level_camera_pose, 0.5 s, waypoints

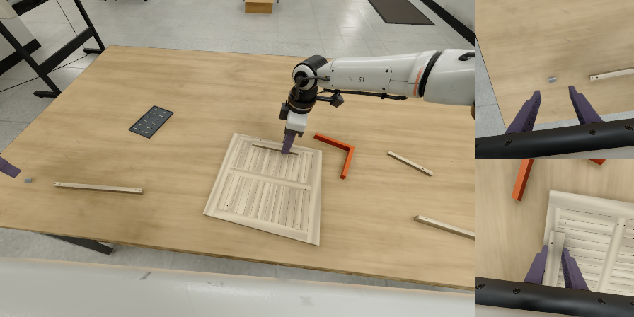R 160 507 407, -1 100 0, -26 0 -97, 29. L -639 451 278, 0 100 0, 99 0 -13, 60. Base. Head 4 55. Camera 535, 0 82 57, 100 0 0
R540627352499600500474500403029 L340613320500600500599500487060 B500500500 E500500

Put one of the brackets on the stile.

R540627352499600500474500403041 E499500
